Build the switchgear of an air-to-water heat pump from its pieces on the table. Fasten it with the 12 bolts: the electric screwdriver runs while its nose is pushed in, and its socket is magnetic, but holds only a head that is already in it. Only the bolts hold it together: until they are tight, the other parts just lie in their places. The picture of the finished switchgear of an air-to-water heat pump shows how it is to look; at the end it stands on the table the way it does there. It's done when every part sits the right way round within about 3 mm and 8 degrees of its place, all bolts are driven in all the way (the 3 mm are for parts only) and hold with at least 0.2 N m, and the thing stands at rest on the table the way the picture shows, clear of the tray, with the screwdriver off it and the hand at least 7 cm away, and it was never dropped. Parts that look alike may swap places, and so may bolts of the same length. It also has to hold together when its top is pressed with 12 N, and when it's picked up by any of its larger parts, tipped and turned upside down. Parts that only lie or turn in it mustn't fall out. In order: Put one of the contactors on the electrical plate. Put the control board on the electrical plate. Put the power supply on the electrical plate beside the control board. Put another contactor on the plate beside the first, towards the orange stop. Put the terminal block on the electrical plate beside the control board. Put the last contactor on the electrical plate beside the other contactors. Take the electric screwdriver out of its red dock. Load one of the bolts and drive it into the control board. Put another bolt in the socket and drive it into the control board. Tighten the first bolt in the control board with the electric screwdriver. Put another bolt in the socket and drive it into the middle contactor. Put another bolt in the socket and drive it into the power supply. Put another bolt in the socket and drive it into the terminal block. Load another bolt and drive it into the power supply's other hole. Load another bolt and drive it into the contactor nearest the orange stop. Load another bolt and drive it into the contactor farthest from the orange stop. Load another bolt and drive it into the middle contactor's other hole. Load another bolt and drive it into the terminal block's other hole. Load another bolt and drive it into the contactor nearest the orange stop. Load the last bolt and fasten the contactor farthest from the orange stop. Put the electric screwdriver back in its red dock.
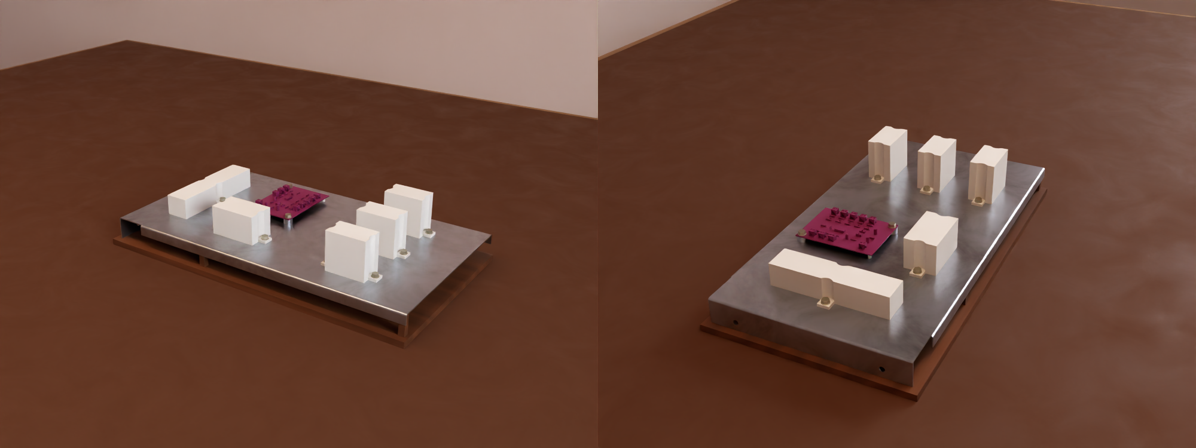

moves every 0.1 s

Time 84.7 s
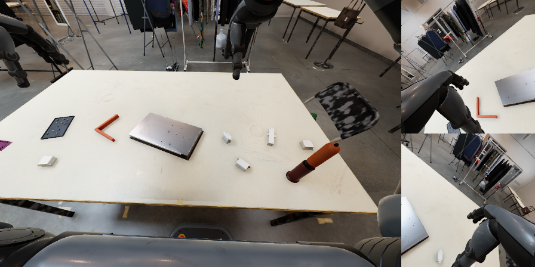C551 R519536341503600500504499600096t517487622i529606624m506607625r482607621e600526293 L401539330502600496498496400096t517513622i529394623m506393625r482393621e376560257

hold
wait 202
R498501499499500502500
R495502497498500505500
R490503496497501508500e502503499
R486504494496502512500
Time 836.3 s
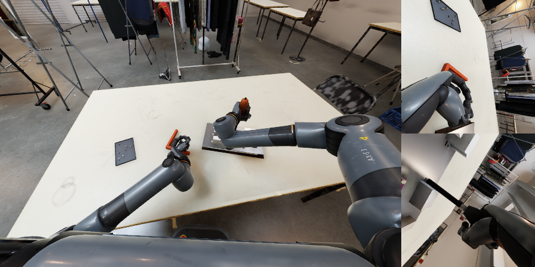C551 R562613374597507523477505597000t538557606i524537570m506536569r488533564e592563300 L486625348542487590568439459000t517460607i524450608m506456565r487458558e412615246

R500504499i500509487m501510489r500511488
Ri500509487m501510489r500511488
Ri500509487m501510489r500511488
Ri500509487m501510489r500511488
Ri500509487m501510489r500511488
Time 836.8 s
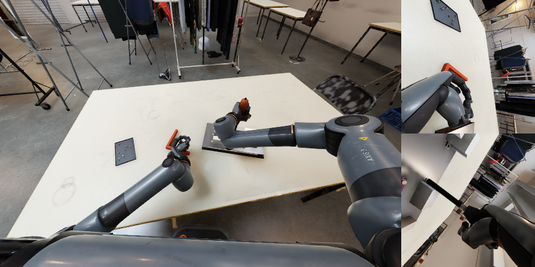C551 R562613374597507523477505597000t538557606i524537570m506536569r488533564e592564300 L486625348542487590568439459000t517460607i524450608m506456565r487458558e412615246

Ri500509487m501510489r500511488 Lt500499499
Ri500509487m501510489r500511488
Ri500509486m501509488r500510488
Ri500509486m501509489r500510488
R500504500i500509486m501510489r500510488
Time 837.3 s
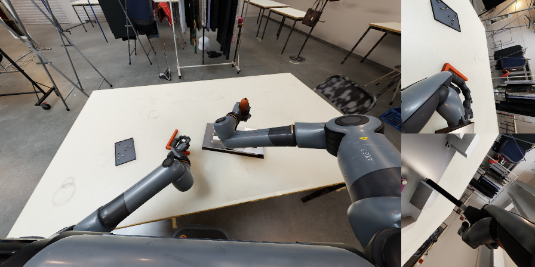C551 R562613374597507523477505597000t537558606i524537570m506536569r488533565e592564300 L486625348542487590568439459000t517460607i524450608m506456565r487458558e412615246

Ri500509486m501510489r500510488
Ri500509486m501510489r500510488
Ri500509486m501510489r500510488 Lt501498500
Ri500509486m501509489r500510488
Ri500509486m501509489r500510488
Ri500509486m501510489r500510488
Ri500509486m501510489r500510488
Ri500509486m501509489r500510488
Ri500509486m501509489r500510488
Ri500509486m501509488r500510488
Ri500509486m501510488r500510488
R500502500i500509486m501510489r500510488
R499494500i500509486m501510489r500510488
R498486500i500509486m501510489r500510488e500491502
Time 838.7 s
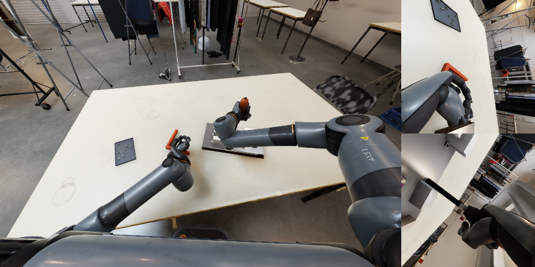C551 R562612374597507523477506597000t537557606i524537570m506536569r488532564e592563300 L486625348542487590568439459000t517460607i524450608m506456565r487458558e412615245

R498487500i500509486m501510489r500510488
Ri500509486m501510489r500510488
Ri500509486m501510489r500510488
R500498500i500509486m501510489r500510488
Ri500509486m501510489r500510488
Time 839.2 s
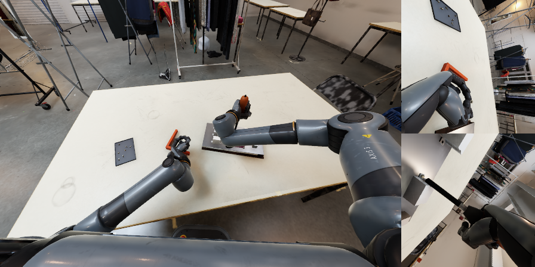C551 R562609374597505523477506597000t537557606i524537570m506536569r488533564e592561300 L486625348542487590568439459000t517460607i524450608m506456565r487458558e412615245

Ri500509486m501510489r500510488
R499499499i500509486m501510489r500510488
Ri500509486m501510489r500510488
Ri500509486m501510489r500510488
Ri500509486m501510489r500510488
Ri500509486m501510489r500510488
Ri500509486m501510489r500510488
Ri500509486m501510489r500510488
Ri500509486m501510489r500510488
Ri500509486m501510489r500510488
Ri500509487m501510489r500510488
Ri500509487m501510489r500510487
Ri500509486m501510489r500510487
Ri500509486m501510489r500510488
Ri500509486m501510489r500511488
Ri500509487m501510489r500511488
Ri500509487m501510489r500511488
Ri500509487m501510489r500511488
Ri500509486m501510489r500511488
Ri500509486m501510489r500511488
Ri500509486m501510489r500511488
Ri500509487m501510489r500511488
Ri500509487m501510489r500511488
Ri500509487m501510489r500511488
Ri500509486m501510489r500511488
Ri500509486m501510489r500511488
Ri500509487m501510489r500511488
Ri500509487m501510489r500511488
Ri500509486m501510489r500511488
Ri500509486m501510489r500511488
Ri500509487m501510489r500511488
Ri500509487m501510489r500511488
Ri500509487m501510489r500511488
Ri500509486m501510489r500511488
Ri500509486m501510489r500511488
Ri500509487m501510489r500511488
Ri500509487m501510489r500511488
Ri500509487m501510489r500511488
Ri500509486m501510489r500511488
Ri500509486m501510489r500511488
Ri500509487m501510489r500511488
Ri500509487m501510489r500511488
Ri500509487m501510489r500511488
Ri500509486m501510489r500511488
Ri500509486m501510489r500511488
Ri500509487m501510489r500511488
Ri500509487m501510489r500511488
Ri500509486m501510489r500511488
Ri500509486m501510489r500511488
Ri500509487m501510489r500511488
Ri500509487m501510489r500511489
Ri500509487m501510489r500511489
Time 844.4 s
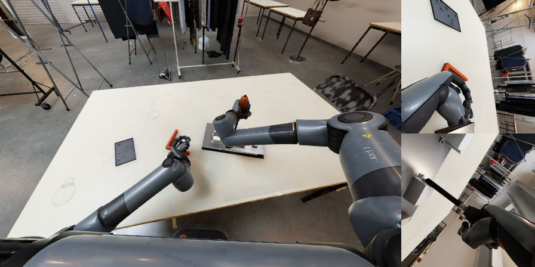C551 R562609374597505523477506597000t537557606i524537570m506536569r488533564e592561300 L486625348542487590568439459000t517460607i524450608m506456565r487458558e412615245

Ri500509486m501510489r500511488
Ri500509486m501510489r500511488
R500498499i500509486m501510489r500511488
R500493499i500509486m501510489r500511488
R500485499i500509487m501510489r500510488
R499474500499500501500i500509487m501510489r500510488
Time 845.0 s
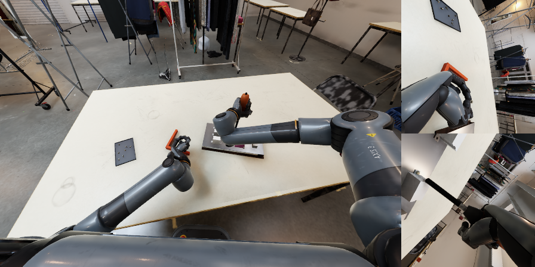C551 R562605373597505523477506597000t537557606i524537570m506536569r488533565e593560300 L486625348542487590568439459000t517460607i524450608m506456565r487458558e412615245

R495469499495498501500i500509486m501510489r500510488
R483474496484494501500i500509486m501510489r500511488e503478501
R471483492473489500500i500509486m501510489r500511488
R465488491467487500500i500509487m501510489r500510488
R464493491465486501500i500509487m501509489r500510488
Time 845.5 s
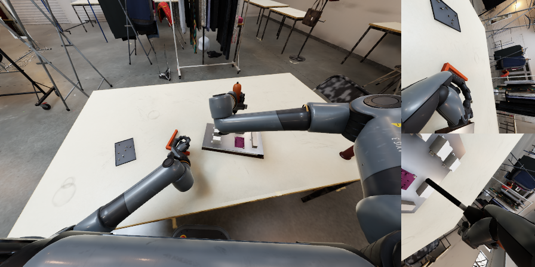C551 R550594369592517534462544581000t537557606i524537570m506536569r488533565e594550301 L486626348542487590568439459000t517460607i524450608m506456565r487458558e412615245

R463494491465485502500i500509486m501509489r500510488
R463494491466483502500i500509486m501510489r500510488
R464492492468480504500i500509486m501510489r500510488e488485506
R464492491470478506500i500509487m501510489r500510488 Le501502499
R465491490474475509500i500509487m501509489r500510488e494491502
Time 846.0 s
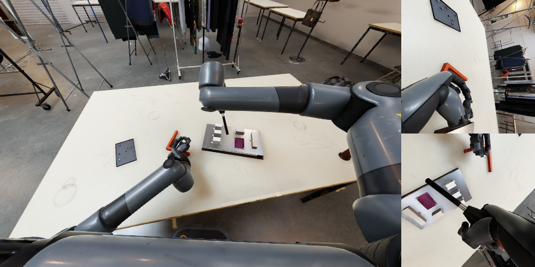C551 R531591364575546548439575524000t537558606i524537570m506536569r488533564e588544304 L487626348542487590568439459000t517460607i524450608m506456565r487458558e412614245

R465493489476472511500i500509486m501509489r500510488
R466489490480471514500i500509486m501509488r500510488
R467492489482471516500i500509486m501510489r500510488
R470492490485470518500i500509487m501510489r500510488
R471493491488470521500i500509487m501510489r500510488
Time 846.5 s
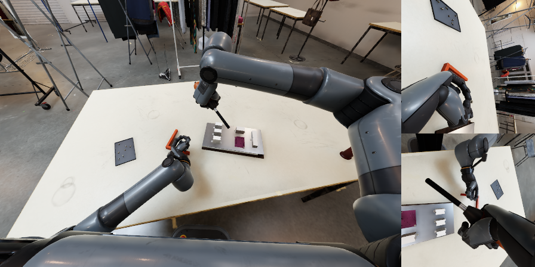C551 R513585359527577557426555461000t537558606i524537570m506536569r488533564e588543304 L486625348542487590568439459000t517460607i524450608m506456565r487458558e412615245

R472494492492471523500i500509486m501510489r500510488
R471495492496471525500i500509486m501510489r500510488
R470495493500473526500i500509486m501510489r500510488
R469496494503475528500i500509487m501510489r500510488
R469498494506477530500i500509487m501510489r500510488e503532494
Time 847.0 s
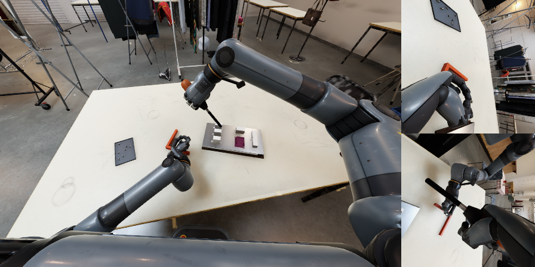C551 R496584357460575553438521424000t537558606i524537570m506536569r488533564e591555302 L486625348542487590568439459000t517460607i524450608m506456565r487458558e412616245

R470500494508480531500i500509487m501510489r500510488
R471501494510482532500i500509486m501509489r500510488
R473502495511483532500i500509486m501509489r500510488
R473502496511484531500i500509487m501510489r500510488
R473503496510486529500i500509487m501510489r500510488
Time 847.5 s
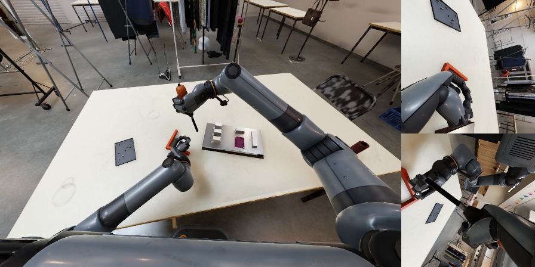C551 R478586355413527541459506409000t537558606i524537570m506536569r488533564e587579297 L486626348542487590568439459000t517460607i524450608m506456565r487458558e412616245

R477506496508489523500i500509487m501510489r500510488
R483509497506492516500i500509486m501510489r500510488
R491511498503496508500i500509486m501510489r500510488
R497511499501498502500i500509487m501510489r500510488e497503500
R500506499i500509487m501510489r500510488
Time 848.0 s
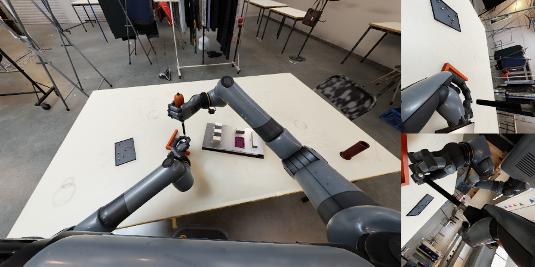C551 R471591354406504533467505406000t537557606i524537570m506536569r488533564e577590294 L486625348542487590568439459000t517460607i524450608m506456565r487458558e412615245

Ri500509487m501510489r500510488
Ri500509487m501510489r500510488
R500499500500500498500i500509487m501510489r500510488
R500499500i500509487m501510489r500510488
Ri500509487m501510489r500510488
Ri500509487m501510489r500510488
Ri500509487m501510489r500510488
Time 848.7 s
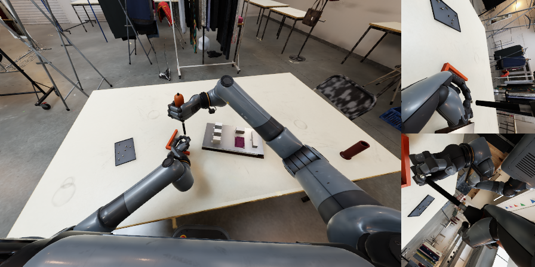C551 R471591354406506533468506406000t537557606i524537570m506536569r488532564e577589295 L486625348542487590568439459000t517460607i524450608m506456565r487458558e412616245

Ri500509487m501510489r500510488
Ri500509486m501510489r500510488
Ri500509486m501510489r500510487
Ri500509487m501510489r500510487
Ri500509487m501510489r500510488
Ri500509487m501510489r500511488
Ri500509487m501510489r500511488
Ri500509487m501510489r500511488
Ri500509487m501510489r500511488
Ri500509487m501510489r500511488
Ri500509487m501510489r500511488
Ri500509487m501510489r500511488
Ri500509487m501510489r500511488
Ri500509487m501510489r500511488
Ri500509487m501510489r500511488
Ri500509487m501510489r500511488
Ri500509487m501510489r500511488
Ri500509487m501510489r500511488
Ri500509487m501510489r500511488
Ri500509487m501510489r500511488
Ri500509487m501510489r500511488
Ri500509487m501510489r500511488 L501498500502500499500
Ri500509487m501510489r500511488 L501496500504500498500
Ri500509487m501510489r500511488 L501496500504500498500
Ri500509487m501510489r500511488 L501495500504500498500
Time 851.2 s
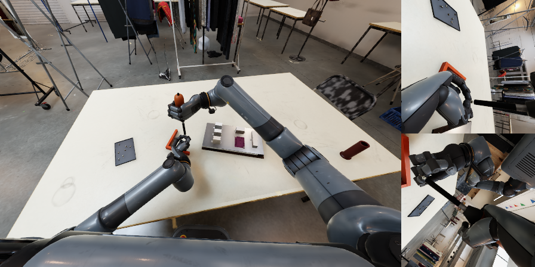C551 R471591354406506533468506406000t537557606i524537570m506536569r488532564e577589295 L487624348542482589567440457000t517460607i524450608m506456565r487458558e413616245

Ri500509487m501510489r500511488 L502496500
Ri500509487m501510489r500511488 L501497499
Ri500509487m501510489r500511488 L499498499
Ri500509487m501510489r500511489 L498498499
Ri500509487m501510489r500511489 L498498500
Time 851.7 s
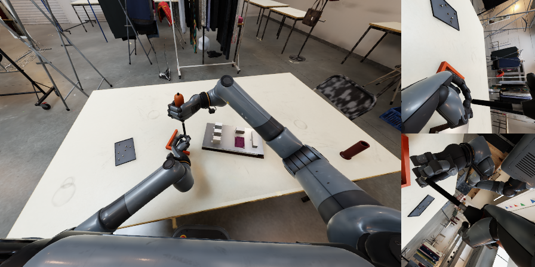C551 R471591354406506533468506406000t537557606i524537570m506536569r488533564e577589295 L487622348541480589566440456000t517460607i524450608m506456565r487458558e413616244

Ri500509487m501510489r500511488 L498498501
Ri500509487m501510489r500511488 L499499502t501498499i500502499
Ri500509487m501510489r500511488 L501500502
Ri500509487m501510489r500511488 L502499501t501497499i500503499
Ri500509487m501510489r500510488 L502498500
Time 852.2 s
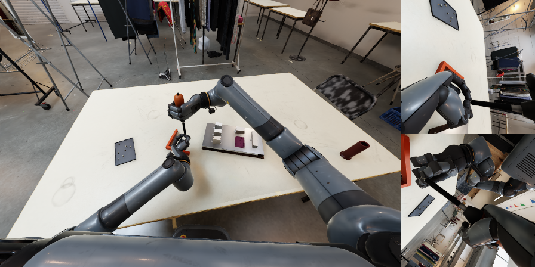C551 R471591354406506533468506406000t537557606i524537570m506536569r488533564e577589295 L487622349541480589567440456000t516459607i524450608m506456565r487458558e413616245

Ri500509487m501510489r500510488 L502498499
Ri500509487m501510489r500510488 L501499498i500503498
Ri500509487m501510489r500510488 L500499498500504500500
R499500499499499500500i500509487m501510489r500510488 L499500500500508500500
R498500496500491500500i500509487m501510489r500510488 L497500500499512501500
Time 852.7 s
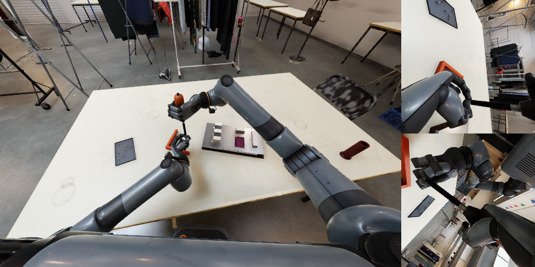C551 R471591354405506532468506405000t537557606i524537570m506536569r488533564e577589295 L487622348546480586564440452000t516459607i524450609m506456565r487458558e410614245

R497499492500481500500i500509487m501510489r500510488 L496499500498515501500
R497499490500476500500i500509487m501510489r500510488 L497499501498519501500
R497499489500476500500i500509487m501510489r500511488 L498500501498522502500
Ri500509487m501510489r500510488 L499499500498513502500
R499499500500500500500i500509487m501510489r500510488 L501499499499499501500
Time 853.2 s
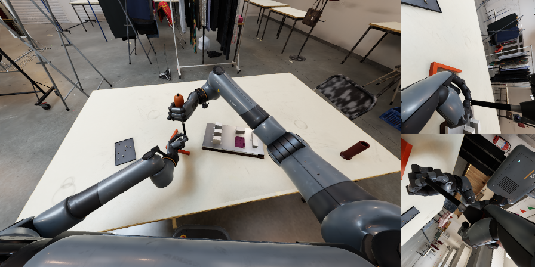C551 R470591349400506499502506400000t537557606i524537570m506536569r488533564e565583301 L486622347570484570549439437000t516459607i524450609m506456565r487458558e395601249

R502499504500512500500i500509487m501510489r500510488e517508493 L503499498499488501500e517516498
R502499506500519500500i500509487m501509489r500510488 L504499498500481501500
R502499508500521500500i500509487m501509489r500510488 L503499499500478500500
R502499509500523500500i500509487m501510489r500510488 L502500499500477500500
R503500509500523500500i500509487m501510489r500510488e527511483 L502500499500476500500
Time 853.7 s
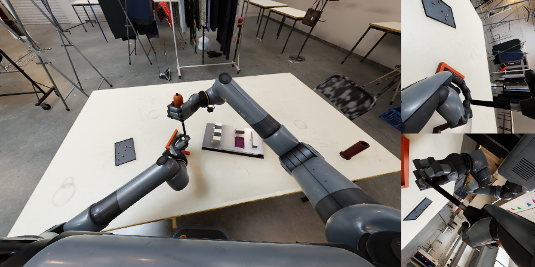C551 R470591354405507531470506405000t537557606i524537570m506536569r488533564e576589295 L487622348545485588566439456000t516459607i524450609m506456565r487458558e409614246

R504500508500523500500i500509487m501510489r500510488 L503500499500475500500
R506500509500525500500i500509487m501510489r500510488 L503499500500475500500
R506500509500524500500i500509487m501509489r500510488e525500487 L502499500500475500500e547513510
R503500504500513501500i500509487m501509489r500510488 L501499500500486500500
R500500499500499501500i500509487m501510489r500510488 L500498500500500500500
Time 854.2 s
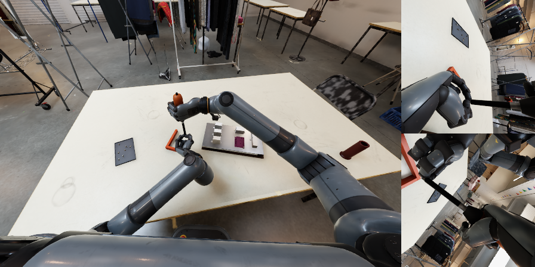C551 R473591358423506563437506423000t537557606i524537570m506536569r488533564e587591289 L486622350509486599578440484000t516459607i524450609m506456565r487458558e430622249

R497501495500487500500i500509487m501510489r500510488 L498499499500512499500
R495500492500480500500i500509487m501510489r500510488e482498511 L497499499501520499500
R495499491499477500500i500509487m501510489r500510488 L497499500501523500500
R496499491499477500500i500509487m501510489r500510488 L497499500500524501500
R497499490499477500500i500509487m501510489r500510488 L497499501500523500500
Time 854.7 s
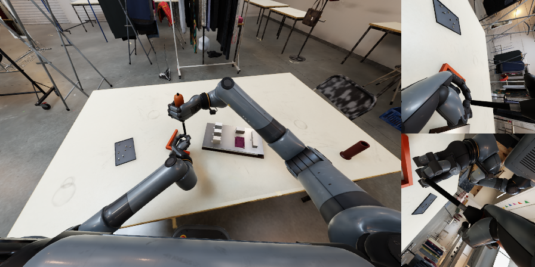C551 R471591354406506534466506406000t537557606i524537570m506536569r488533564e578589295 L486622348541485590568439459000t516459607i524450609m506456565r487458558e412615246

R498498490500479500500i500509487m501510489r500510488 L498499501500521500500
R499498493500487499500i500509487m501510489r500510488 L499499500500513500500
R500498497499495499500i500509487m501510489r500510488 L499499500
Ri500509487m501510489r500510488
Ri500509487m501510489r500510488 L501499500500501500500
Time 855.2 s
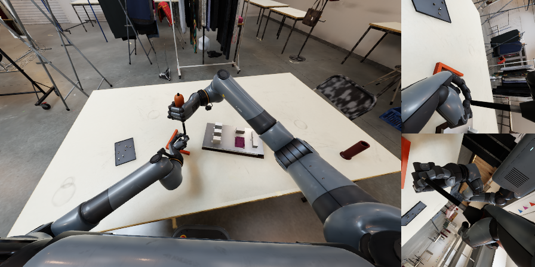C551 R470590351401505514486506401000t537557606i524537570m506536569r488533564e571586299 L486622347557485580559439447000t516459607i524450609m506456565r487458558e402609246

Ri500509487m501510489r500510488 L500500500
R499500500i500509487m501510489r500511488
Ri500509487m501510489r500511488
Ri500509487m501510489r500510488
Ri500509487m501510489r500510488 L501500500i500503499m500500501
Ri500509487m501510489r500510488 Lt502498499r500500501
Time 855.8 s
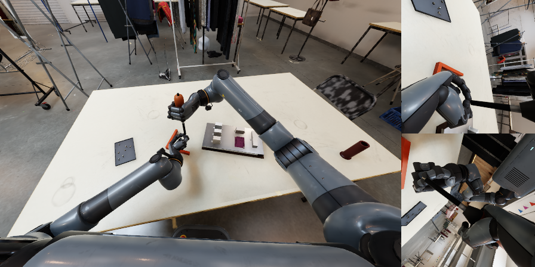C551 R470591351401506514486506401000t537557606i524537570m506536569r488533564e571586299 L486622347558485580558439446000t516459607i524450609m506456565r487458558e402608246

Ri500509487m501510489r500510488 L500502500500497501500i500502499m500500502r500500502
Ri500509487m501510489r500511488 L501504500500493501500t502498499m500500502
Ri500509487m501510489r500511488 L502507499500490500500t501499499i500501499m500500502r500501502
Ri500509487m501510489r500510488 L502508499500488500500m500500503r500501502e523515497
Ri500509487m501510489r500510488 L502507499500486500500r500501502
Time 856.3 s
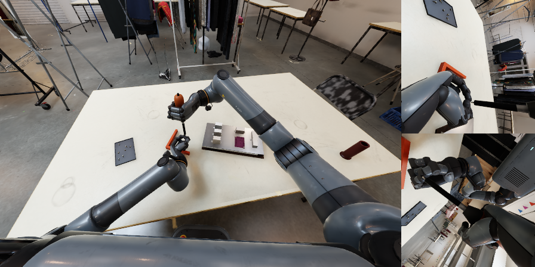C551 R470591351401505514486506401000t537558606i524537570m506536569r488533564e571586299 L486625348547485587565440455000t517459607i524451608m506456568r487459561e409614245

Ri500509487m501510489r500511488 L502506500500486500500t501499500m500500502
Ri500509487m501510489r500511488 L502504500500490500500r500500501
Ri500509487m501510489r500511488
Ri500509487m501510489r500511488
Ri500509487m501510489r500511488
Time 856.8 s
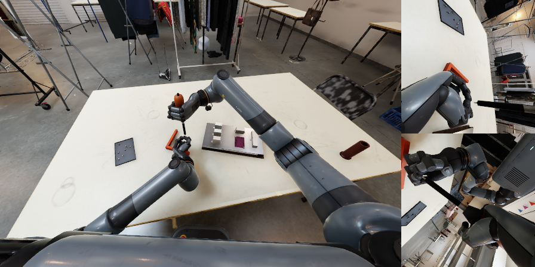C551 R470591351401506514486506401000t537558606i524537570m506536569r488533564e571586299 L487626349534485593571440464000t517459607i524451608m506456570r487459562e417618245

Ri500509487m501510489r500511488
Ri500509487m501510489r500511488
Ri500509487m501510489r500511488
Ri500509487m501510489r500511488
Ri500509487m501510489r500511488
Ri500509487m501510489r500511488
Ri500509487m501510489r500511488
Ri500509487m501510489r500511488
Ri500509487m501510489r500511488
Ri500509487m501510489r500511488
Ri500509487m501510489r500511488
Ri500509487m501510489r500511488
Ri500509487m501510489r500511488
Ri500509487m501510489r500511488
Ri500509487m501510489r500511488
Ri500509487m501510489r500511489
Ri500509487m501510489r500511489
Ri500509487m501510489r500511488
Ri500509487m501510489r500510488
Ri500509487m501510489r500510488
Ri500509487m501510489r500510488
Ri500509487m501510489r500511488
Ri500509487m501510489r500511488
Ri500509487m501510489r500510488
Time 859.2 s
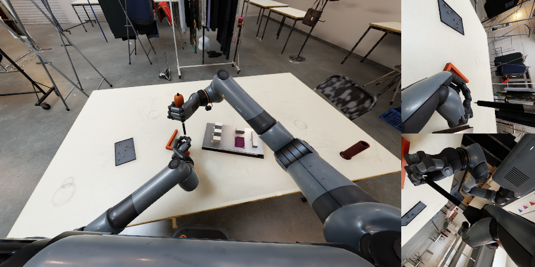C551 R470591351401506514486506401000t537558606i524537570m506536569r488533564e571586299 L487626349534485593571440464000t517459607i524451608m506456570r487459562e417618245

Ri500509487m501510489r500510488
Ri500509487m501510489r500511488
Ri500509487m501510489r500511488
Ri500509487m501510489r500511488
Ri500509487m501510489r500510488
Ri500509487m501510489r500510488
Ri500510487m501510489r500511488
Ri500510487m501510489r500511488
Ri500509487m501510489r500511488
Ri500509487m501510489r500510488
Ri500509487m501510489r500510488
Ri500509487m501510489r500511488
Ri500510487m501510489r500511488
Ri500510487m501510489r500511488
Ri500509487m501510489r500511488
Ri500509487m501510489r500510488
Ri500509487m501510489r500510488
Ri500510487m501510489r500511488
Ri500510487m501510489r500511488
Ri500509487m501510489r500511488
Ri500509487m501510489r500511488
Ri500509487m501510489r500511488
Ri500510487m501510489r500511488
Ri500510487m501510489r500511488
Ri500509487m501510489r500511488
Ri500509487m501510489r500511488
Ri500510487m501510489r500511488
Ri500510487m501510489r500511488
Ri500510487m501510489r500511488
Ri500509487m501510489r500511488
Ri500509487m501510489r500511488
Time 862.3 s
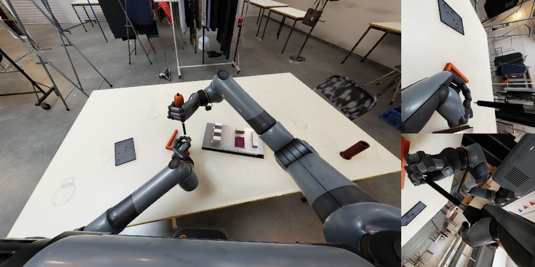C551 R470591351401506514486506401000t537558606i524537570m506536569r488533564e571586299 L487626349534485593571440464000t517459607i524451608m506456570r487459562e417618245

R501497500i500510487m501510489r500511488 L500498500
R502492499i500510487m501510489r500511488e505495502 L498494502502501501500t500502500i500497500m500500502r500500502
R505489499499502496500i500510487m501510489r500511488 L494487505504502503500t500506500i501492500m500500504r500501503
R513490499498507488500i500509487m501510489r500511488 L490477509506503506500t500508501i501490501m500500504r500501504
R522492499497511479500i500509487m501510489r500511488 L487469512508505508500i501492501e480486511
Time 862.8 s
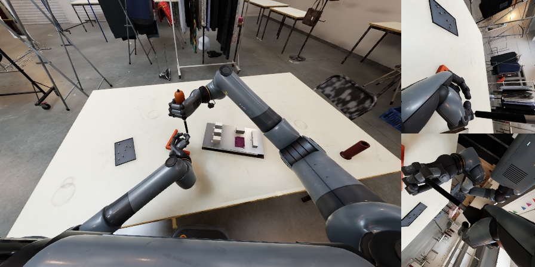C551 R473587351403513519482506402000t537558606i524537570m506536569r488533564e576583299 L484621351537482591573445460000t517464607i525443609m506456574r487460566e414616246

R529493499495515473500i500510487m501510489r500511488 L484464516511507510500t500504500
R533495501494518469500i500510487m501510489r500510488 L481460518513508513500
R533498501494519466500i500509487m501510489r500510488 L479457517514510516500
R533499501494520466500i500509487m501510489r500511488e521454503 L479455516514511518500
R535500501494522467500i500509487m501510489r500511488 L478457514513513521500
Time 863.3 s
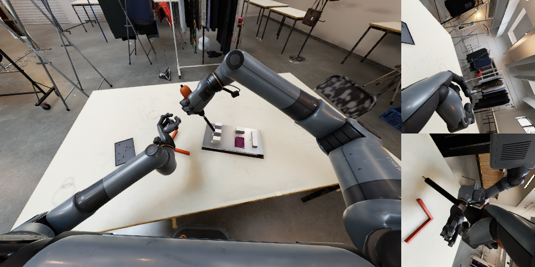C551 R492586351436564542456515411000t537558606i524537570m506536569r488533564e592564299 L475600359557475578575477438004t517468607i525439609m506456575r487460567e397603253

R537501501496523468500i500509487m501510489r500511488 L478462511512514525500
R537502502498525470500i500509487m501510489r500510488 L479470507511515528500
R537502504501528472500i500509487m501510489r500510488 L479480504509515529500
R537502504504530474500i500509487m501510489r500511488 L477491501505515529500
R537502504507531476500i500509487m501510489r500511488 L475501498503514530500
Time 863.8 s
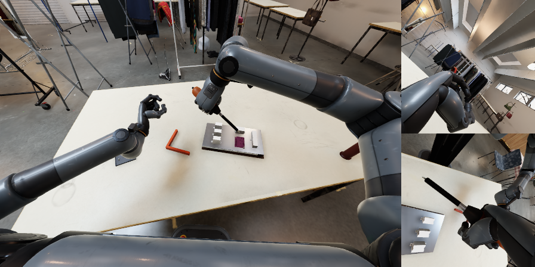C551 R514586352502582558433544440000t537558606i524537570m506536569r488533564e597547299 L463589361583501555554523419005t517468607i525439609m506456575r487460567e379574253

R537503503510532478500i500509487m501510489r500511488e502481498 L473511496501513530500
R539503503513532480500i500509487m501510489r500510488 L471519495499512530500
R539502502516532483500i500509487m501510489r500510488 L467525493496511530500
R540502503519531486500i500509487m501510489r500511488 L464529490495510529500
R541503504522530489500i500509487m501510489r500511489 L462530490494508526500
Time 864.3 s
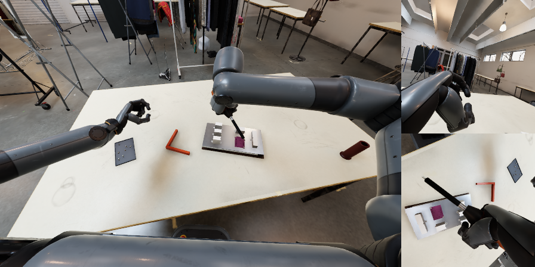C551 R535586352562555556434575498000t537558605i524537570m506536569r488533564e598541297 L444602357579549535515540409005t517468607i525439609m506456575r487460567e374552246

R543504504525529491500i500509487m501510489r500511489 L462529490493507524500
R543505504528526494500i500509487m501510489r500510488 L463528491493506522500e499511482
R544506504531523497500i500509487m501510489r500510488 L461528490493504521500e499519481
R545507503533520499500i500509487m501510489r500510488e519514484 L460526490493503520500
R546507503535518500500i500509487m501510489r500510488 L461525490492503520500
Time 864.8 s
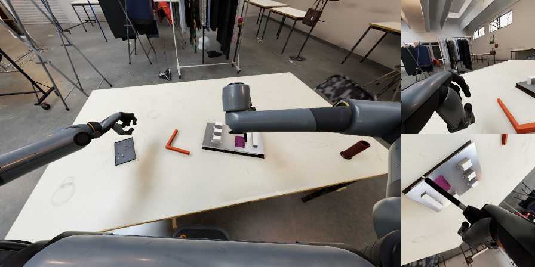C551 R558590355589523540455562564000t537558605i524537570m506536569r488533564e606545291 L421618351555581519492528404005t517468607i525439609m506456575r487460567e374554238

R546504505536515501500i500509487m501510489r500510488 L461523489491503519500
R544508505535513501500i500509487m501510489r500510488 L459526486491501518500
R539510504532512501500i500509487m501510489r500510488 L460524487492501517500
R530514503526510501500i500509487m501510489r500510488e503515495 L464525488492501516500
R516521502515505501500i500510487m501510489r500511489 L475528492495501511500
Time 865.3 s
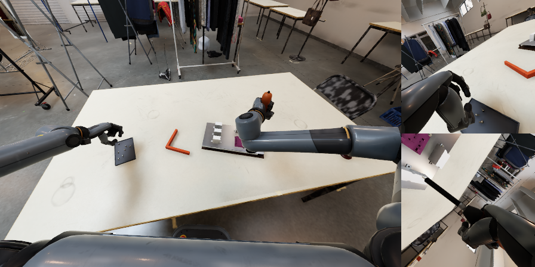C551 R579596358597505524475510596000t537558605i524537570m506536569r488533564e612554285 L398632343526597503483508402005t517468607i525439609m506456575r487460567e373548239

R505525501506501500500i500510487m501510489r500511489 L486529495497500506500
R501522500501500500500i500509487m501510489r500510489 L495524497
R500514500i500509487m501510489r500510488 L500514500500500501500
R501510499i500509487m501510489r500510488 L501506500
R500508499i500509487m501510489r500510488
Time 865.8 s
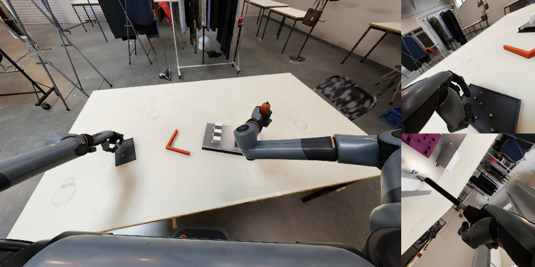C551 R580607359597503523476505597000t537558605i524537570m506536569r488533564e610560286 L395642342520598501482504402005t517468607i525439609m506456575r487460567e374556240

R500504500499500501500i500510487m501510489r500510488
Ri500510487m501510489r500510488
R500499499500500502500i500510487m501510489r500510488
R500499499i500509487m501510489r500510488
Ri500509487m501510489r500511489
